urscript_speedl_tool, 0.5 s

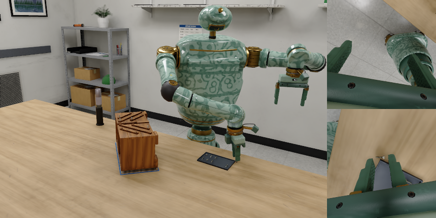R 339 595 1127, 15 99 6, 10 5 -99, 25. L 564 353 1183, 0 100 1, -98 0 18, 100. Base. Camera 626, 1 32 95, 100 -2 0

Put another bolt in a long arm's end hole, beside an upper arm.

speedl(in_tool([0.013, -0.007, 0.005, -0.10, -0.23, 0.29]), a=5) # right
rq_move(197) # right
speedl(in_tool([0.000, 0.000, 0.000, 0.00, 0.00, 0.00]), a=5) # left
rq_move(24) # left
set_base([0.000, 0.000, 0.000])
